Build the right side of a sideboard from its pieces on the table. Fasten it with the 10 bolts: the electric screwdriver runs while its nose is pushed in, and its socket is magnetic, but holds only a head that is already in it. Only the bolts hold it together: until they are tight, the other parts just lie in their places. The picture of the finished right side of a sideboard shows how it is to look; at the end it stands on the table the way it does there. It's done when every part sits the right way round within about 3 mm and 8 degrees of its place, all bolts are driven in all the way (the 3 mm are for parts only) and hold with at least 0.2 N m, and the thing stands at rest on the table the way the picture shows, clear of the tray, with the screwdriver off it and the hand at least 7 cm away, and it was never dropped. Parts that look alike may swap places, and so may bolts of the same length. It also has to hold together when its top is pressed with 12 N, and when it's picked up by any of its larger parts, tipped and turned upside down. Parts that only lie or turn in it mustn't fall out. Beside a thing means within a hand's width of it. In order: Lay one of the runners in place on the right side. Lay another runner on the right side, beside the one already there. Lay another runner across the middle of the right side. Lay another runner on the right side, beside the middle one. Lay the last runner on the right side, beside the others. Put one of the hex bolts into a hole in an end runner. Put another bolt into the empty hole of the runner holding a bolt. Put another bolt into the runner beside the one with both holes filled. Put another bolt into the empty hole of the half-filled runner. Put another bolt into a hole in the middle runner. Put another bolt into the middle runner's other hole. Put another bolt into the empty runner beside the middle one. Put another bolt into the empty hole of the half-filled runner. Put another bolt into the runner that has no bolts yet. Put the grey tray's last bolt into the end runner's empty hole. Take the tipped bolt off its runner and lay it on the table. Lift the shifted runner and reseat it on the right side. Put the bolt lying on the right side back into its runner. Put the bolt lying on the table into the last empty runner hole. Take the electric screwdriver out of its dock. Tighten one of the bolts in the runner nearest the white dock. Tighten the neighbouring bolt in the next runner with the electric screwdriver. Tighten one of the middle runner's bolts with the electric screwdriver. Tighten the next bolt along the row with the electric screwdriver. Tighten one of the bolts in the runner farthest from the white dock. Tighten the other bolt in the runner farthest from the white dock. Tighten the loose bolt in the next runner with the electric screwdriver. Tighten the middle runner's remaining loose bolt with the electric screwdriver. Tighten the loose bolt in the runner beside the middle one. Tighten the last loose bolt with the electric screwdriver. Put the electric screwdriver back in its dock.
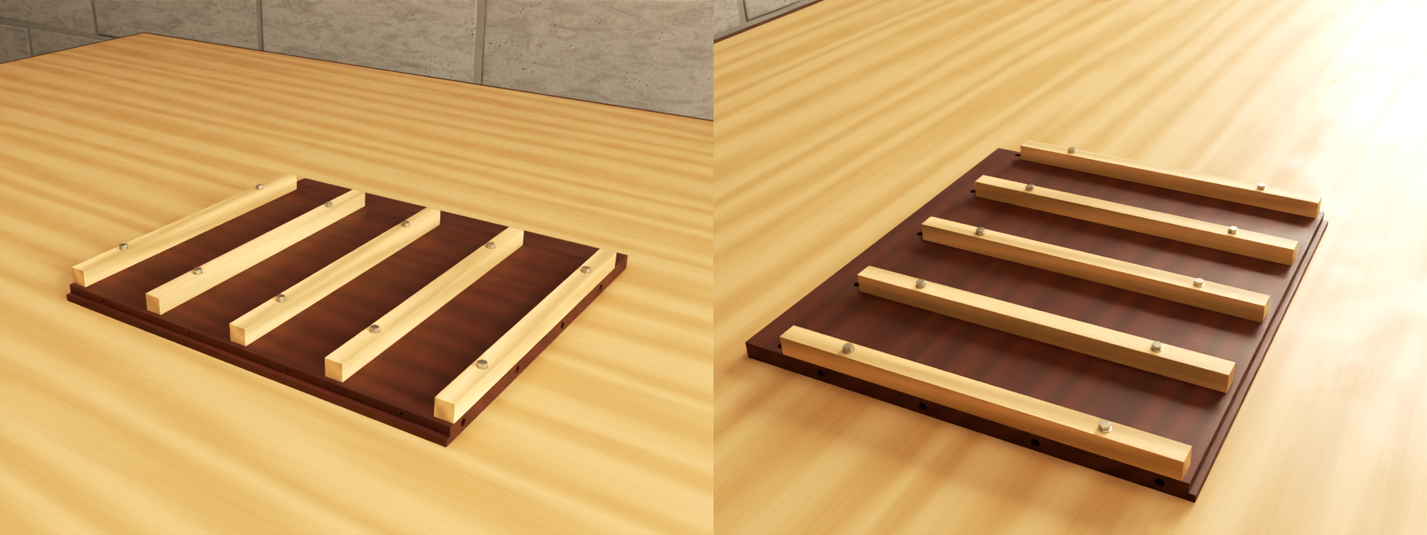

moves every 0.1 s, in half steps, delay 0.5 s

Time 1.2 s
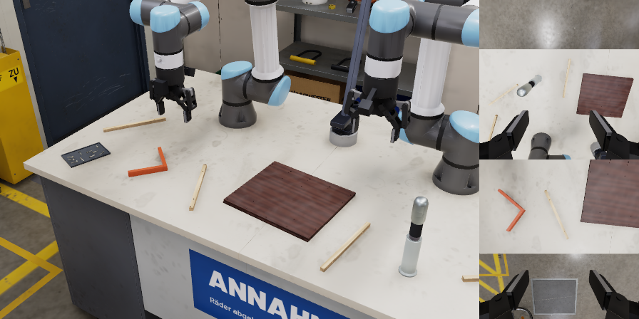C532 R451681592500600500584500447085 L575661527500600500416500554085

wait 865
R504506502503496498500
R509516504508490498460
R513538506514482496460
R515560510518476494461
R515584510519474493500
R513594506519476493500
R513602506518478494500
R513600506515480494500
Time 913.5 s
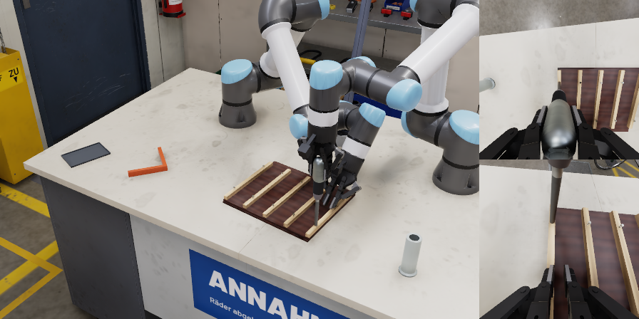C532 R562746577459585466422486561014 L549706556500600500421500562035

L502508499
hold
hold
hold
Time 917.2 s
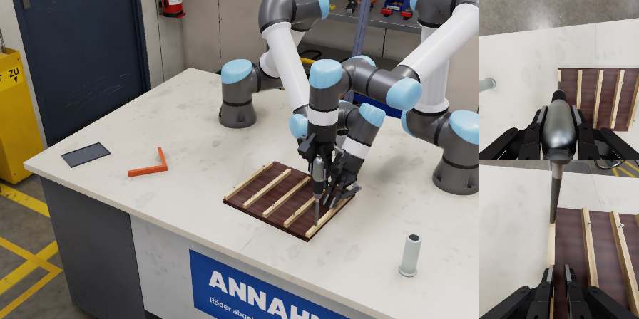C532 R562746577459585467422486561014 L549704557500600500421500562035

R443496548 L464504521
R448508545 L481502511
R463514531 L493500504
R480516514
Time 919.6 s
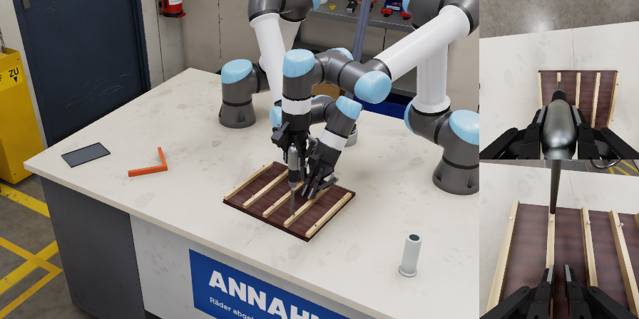C532 R547746589459585467422486561014 L533702565500600500421500562035

hold
hold
hold
hold
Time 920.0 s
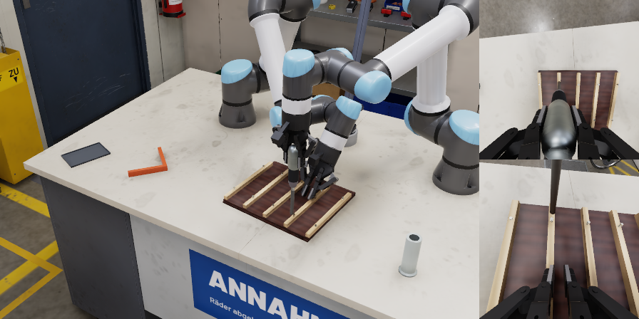C532 R547746589459585467422486561014 L533702565500600500421500562035

hold
hold
hold
hold
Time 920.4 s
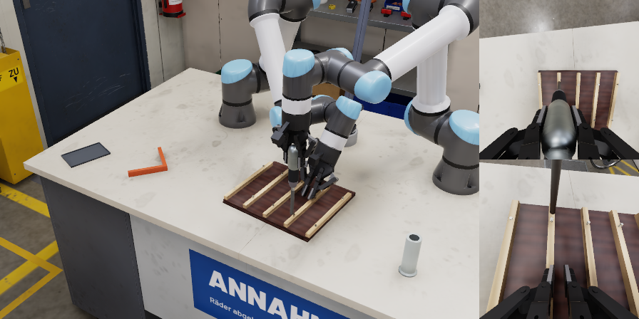C532 R547746589459585467422486561014 L533702565500600500421500562035

hold
hold
hold
hold
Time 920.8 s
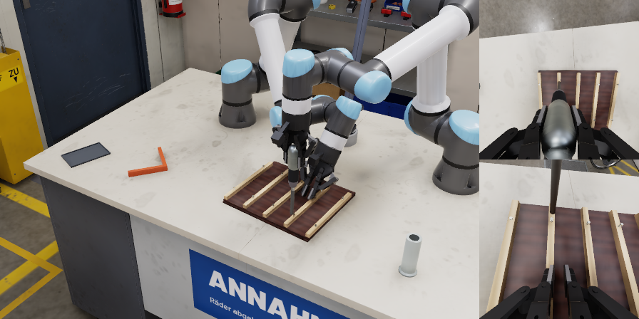C532 R547746589459585467422486561014 L533702565500600500421500562035

hold
hold
hold
hold
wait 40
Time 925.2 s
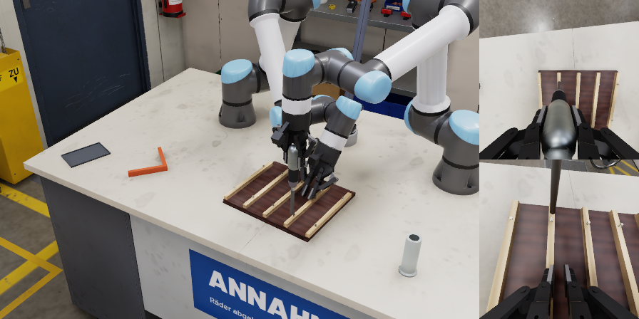C532 R547746589459585467422486561014 L533702565500600500421500562035

L501498502
L502498503
L506500506
L508502509
L507504508
L505506504
L502508503
L501508502
L500510500
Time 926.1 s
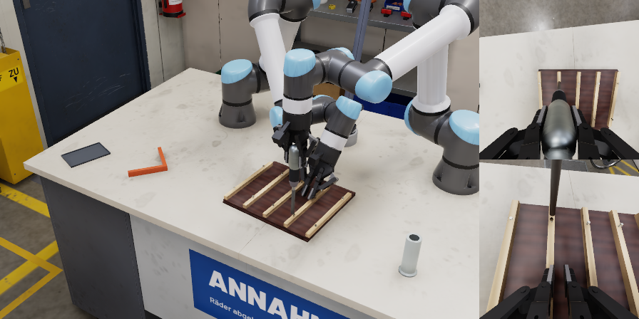C532 R547746589459585467422486561014 L534702567500600500421500562035

L500510500
L500510500
L500512500
hold
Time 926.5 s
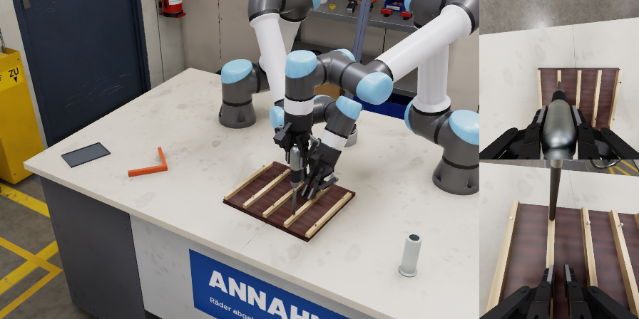C532 R547746589459585467422486561014 L535704568500600500421500562035

hold
hold
hold
hold
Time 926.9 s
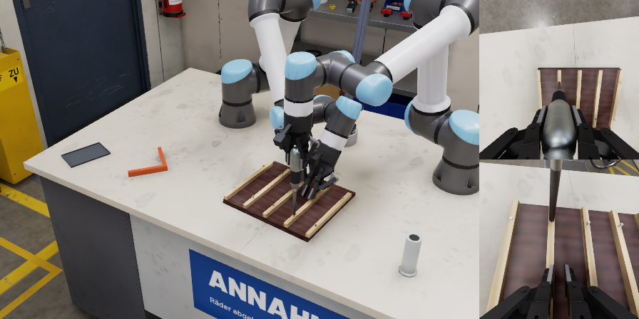C532 R547746589459585467422486561014 L535705567500600500421500562035

hold
hold
hold
hold
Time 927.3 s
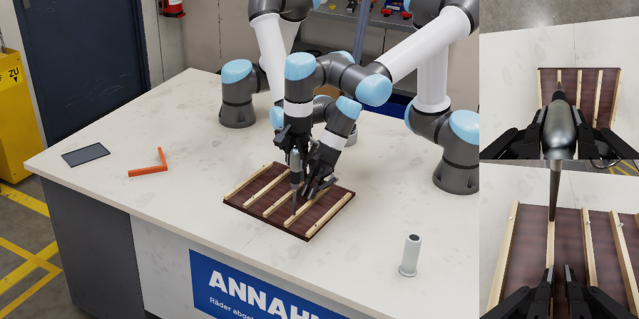C532 R547746589459585466422486561014 L535705567500600500421500562035

hold
L502508499
hold
L500510500
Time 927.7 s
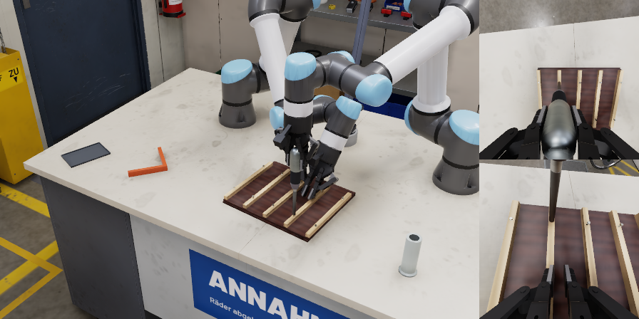C532 R547746588459585466422487561014 L535705567500600500421500562035

hold
hold
L503508501
hold
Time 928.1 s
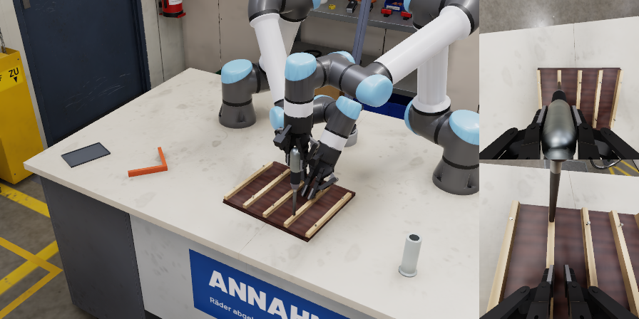C532 R547746588459585466422487561014 L535705567500600501421499562035

hold
L500508500
hold
hold
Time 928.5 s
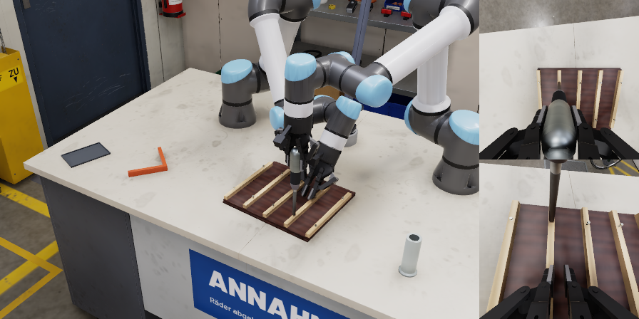C532 R547746588459585466422487561014 L535705567500600500421500562035

hold
hold
L500508500
hold
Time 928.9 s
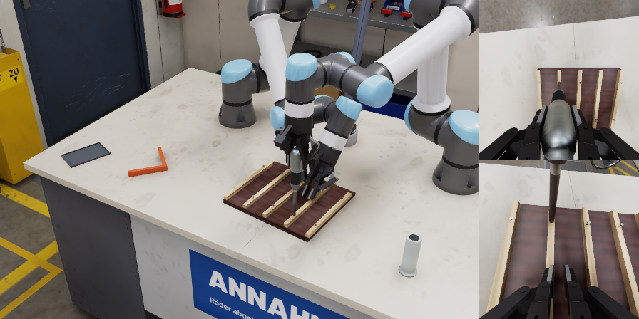C532 R547746588459585466422487561014 L535705567500600500421500562035

hold
hold
L500508500
hold
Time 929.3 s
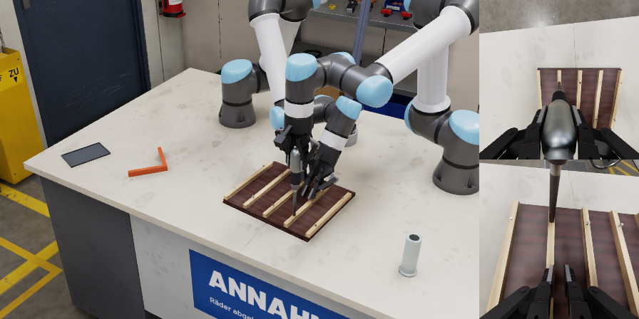C532 R547746588459585466422487561014 L535705567500600500421500562035

L501508502
hold
L500508500
hold
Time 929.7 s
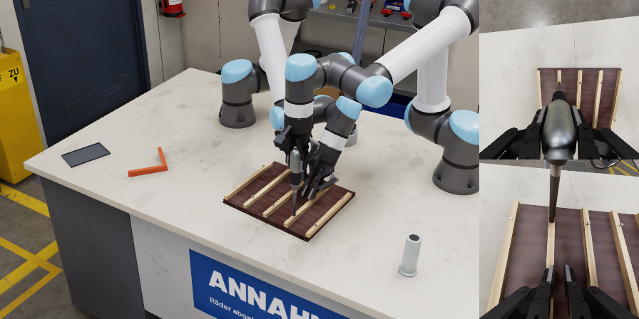C532 R547746588459585466422487561014 L535705567500600500421500562035

hold
hold
L502508499
hold
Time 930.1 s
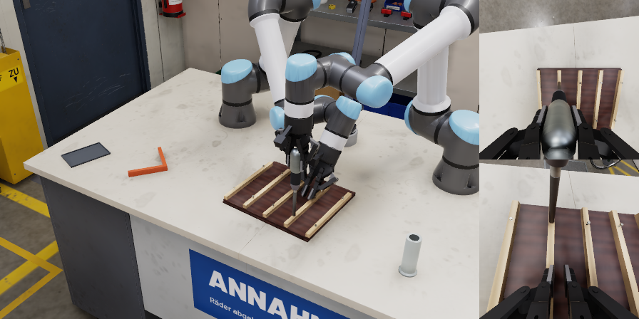C532 R547746588459585466422487561014 L535706568500600500421500562035

L501508502
L501508502
hold
hold
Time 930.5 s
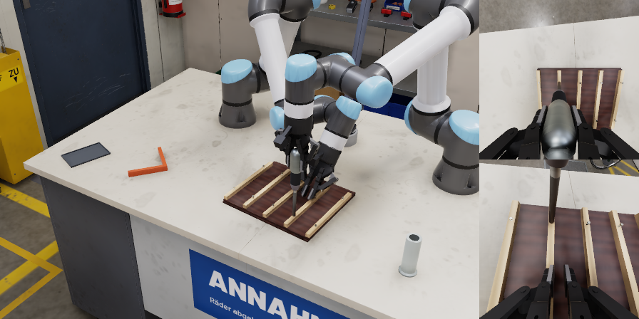C532 R547746588459585466422487561014 L535706567500600500421500562035

hold
L500508500
hold
hold
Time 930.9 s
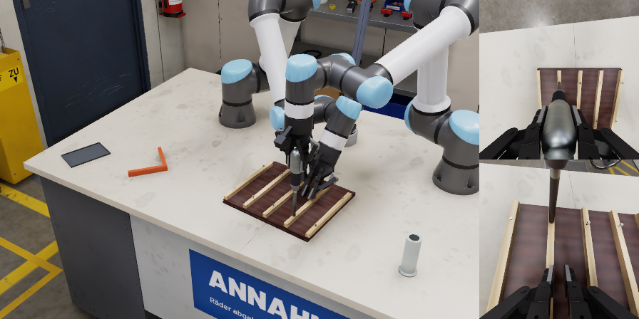C532 R547746588459585466422487561014 L535706567500600500421500562035

hold
hold
hold
L500508500
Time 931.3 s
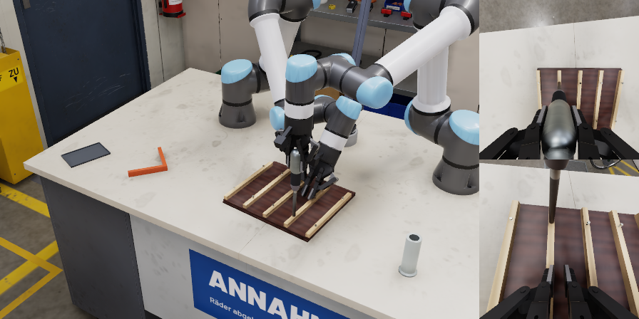C532 R547746588459585466422487561014 L535706567500600500421500561035

hold
L501510502
hold
L500508500
hold
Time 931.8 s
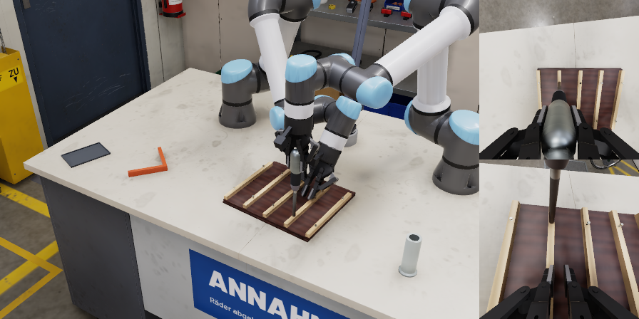C532 R547746588459585466422487561014 L535706567500600500421500562035

hold
hold
hold
hold
hold
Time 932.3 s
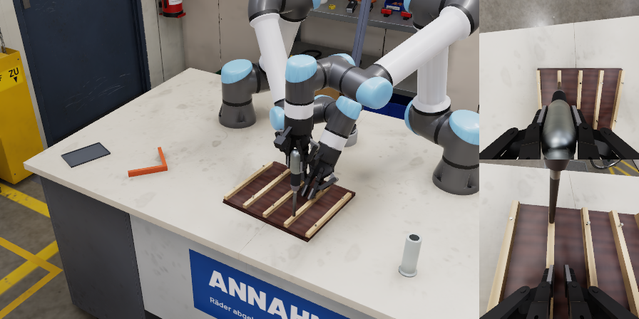C532 R547746588459585466422487561014 L535706567500600500421500562035

hold
hold
hold
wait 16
L500504500
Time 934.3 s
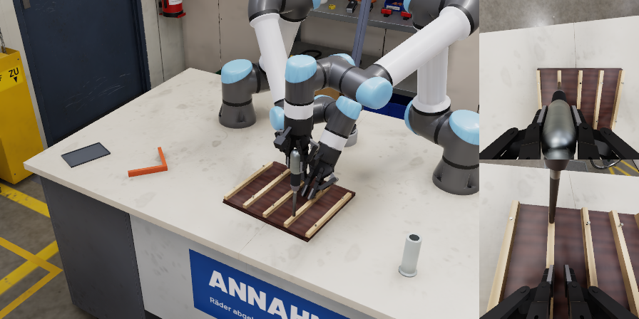C532 R547746588459585466422487561014 L535706567500600500421500562035

L498498501
L495488503
L489478509
R498500501 L471474517
R495492503 L454478525
R479482512500502500500 L444490531
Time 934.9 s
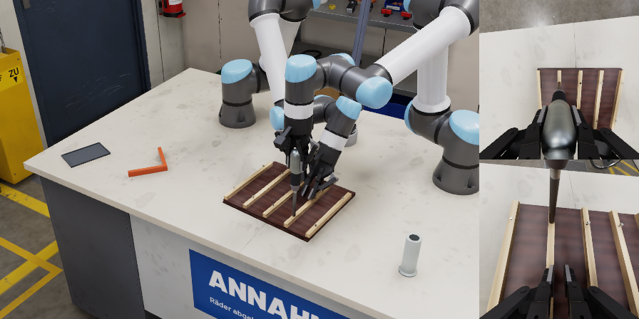C532 R547746588459585466422487561014 L535706567500600500421500562035

R464474526499504498500 L442494532
R450482537 L454500525
R442496544 L471502517
R451510539501498502500 L485502509
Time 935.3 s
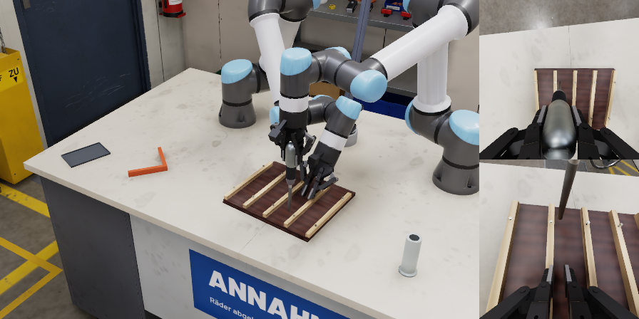C532 R546746589459585467422486561014 L529702571500600500421500562035

R471520526
R485522514
R493516504501500502500
R499508498
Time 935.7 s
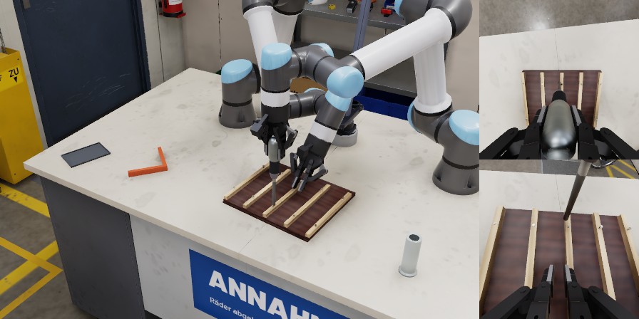C532 R536742596459585467423488562014 L519702576500600500421500562035

R502504499
hold
hold
hold
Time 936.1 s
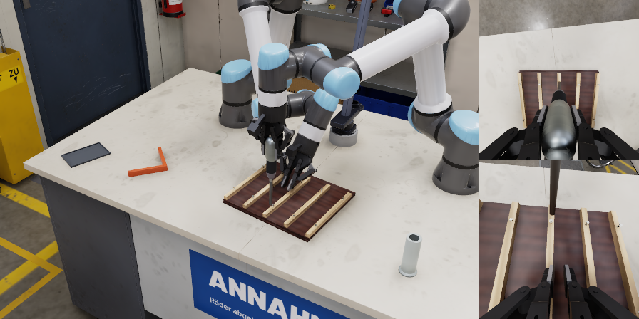C532 R532746600459585467422487561014 L518702577500600500421500562035

R500504500
hold
hold
hold
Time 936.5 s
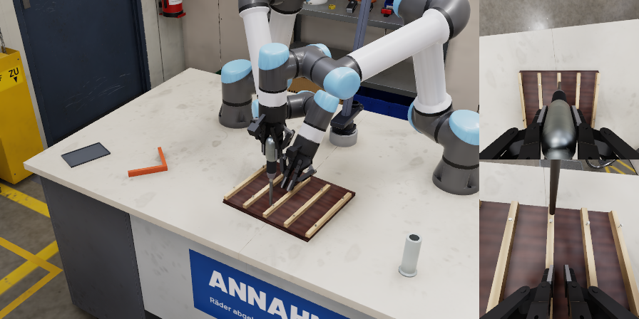C532 R532746600459585466422486561014 L518702577500600500421500562035

hold
hold
hold
hold
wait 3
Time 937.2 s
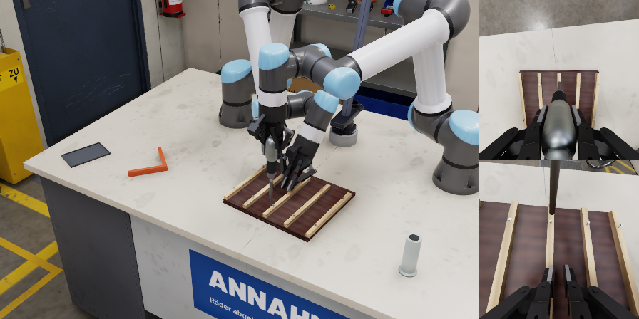C532 R532746600459585466422487561014 L518702577500600500421500562035

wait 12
L501498502
L505498504
L507500508
L509502511
L508506509
L505508504
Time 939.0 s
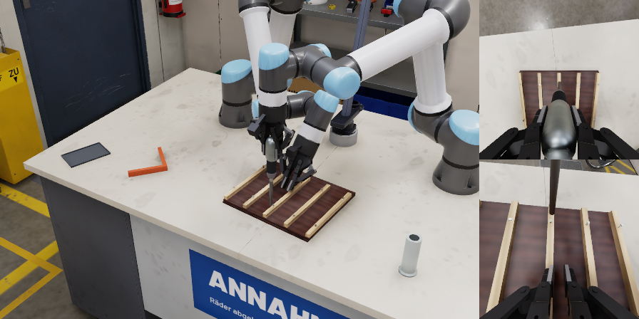C532 R532746600459585466422487561014 L518702577500600500421500562035

L500508500
L500508500
L500508500
L502512499
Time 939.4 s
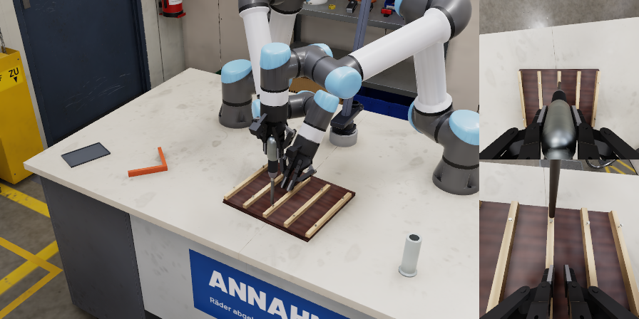C532 R532746600459585466422487561014 L520702579500600500421500562035

L500512500
L500508500
hold
hold
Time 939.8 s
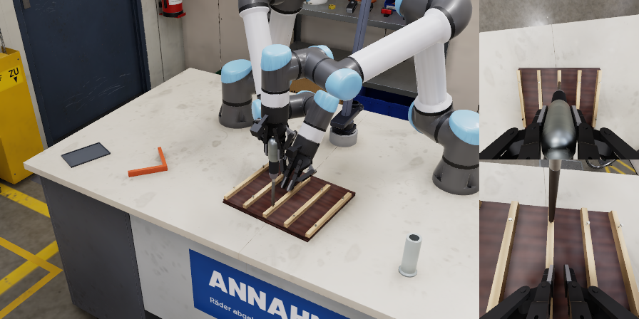C532 R532746600459585466422487561014 L520704579500600500421500562035

hold
hold
hold
hold
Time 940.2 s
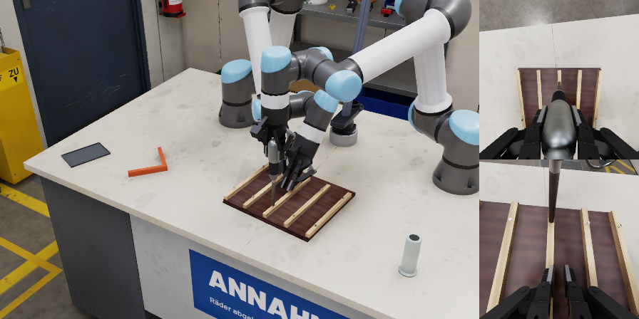C532 R532746600459585466422487561014 L520705579500600500421500562035

hold
hold
hold
hold
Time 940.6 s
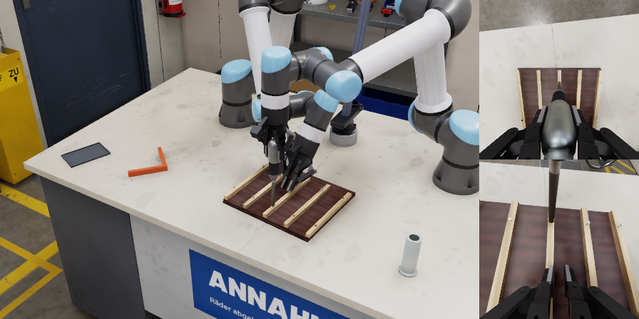C532 R532746600459585466422487561014 L520705579500600500421500562035

L500508500
hold
hold
hold
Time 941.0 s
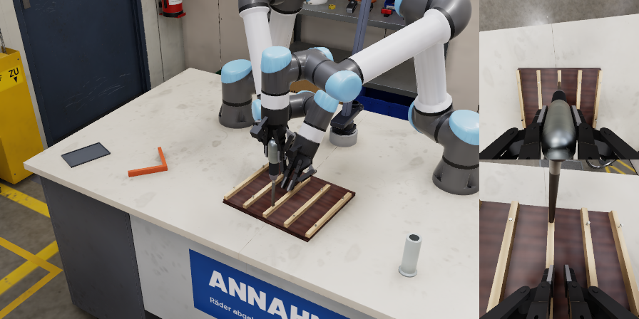C532 R532746600459585466422487561014 L520705579500600500421500562035

L502508499
hold
L500508500
hold
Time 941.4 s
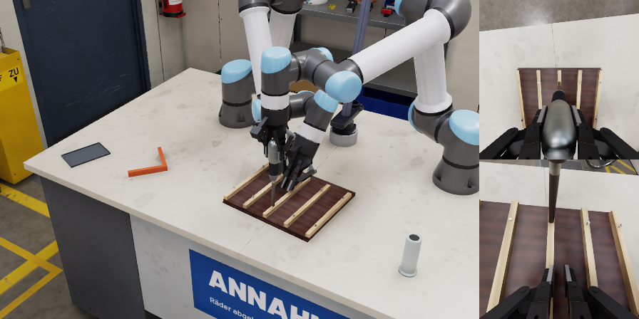C532 R532746600459585466422487561014 L520705579500600500421500562035

hold
hold
L500508500
hold
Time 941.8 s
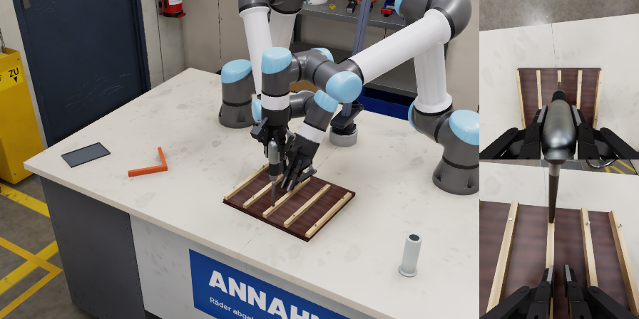C532 R532746600459585466422487561014 L520705579500600501421499562035

L500508500
hold
hold
hold
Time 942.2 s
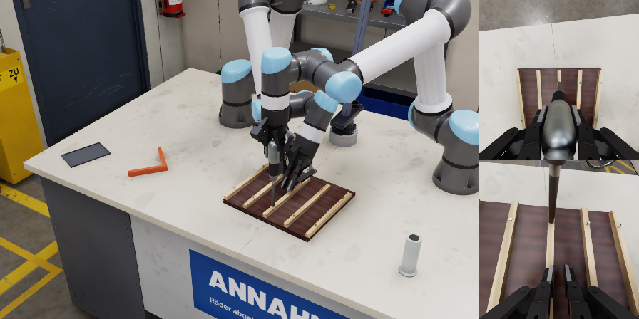C532 R532746600459585466422487561014 L520705579500600500421500562035

hold
L500508500
hold
hold
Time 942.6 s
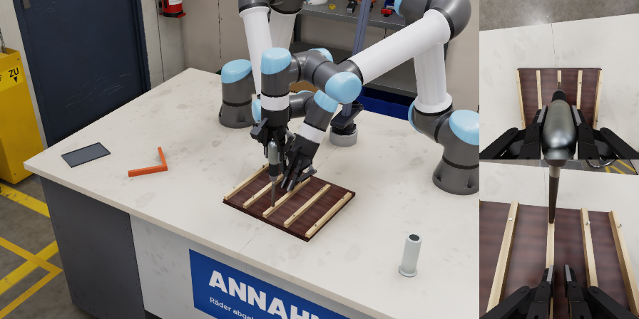C532 R532746600459585466422487561014 L520706579500600500421500562035

hold
hold
hold
hold
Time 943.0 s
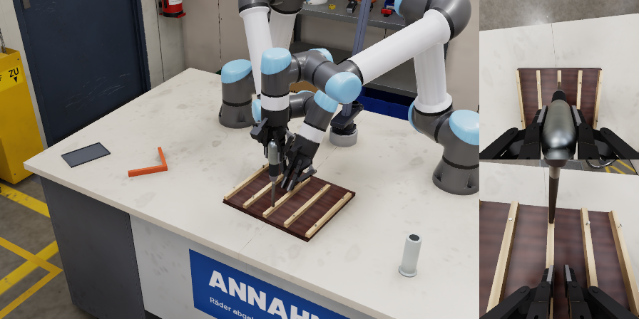C532 R532746600459585466422487561014 L520706579500600500421500562035

L500508500
hold
hold
L502508499
